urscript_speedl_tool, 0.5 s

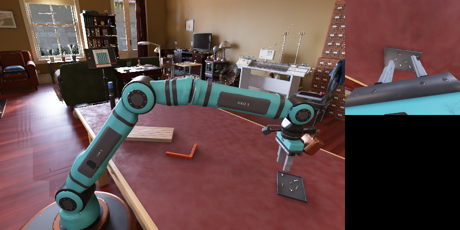R 431 479 655, 0 100 1, 6 -1 100, 46. Base. Camera 578, 0 38 92, 100 0 0

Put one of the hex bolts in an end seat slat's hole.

speedl(in_tool([-0.007, -0.006, -0.003, 0.01, 0.01, 0.04]), a=5)
rq_move(152)
set_base([0.000, 0.000, 0.000])
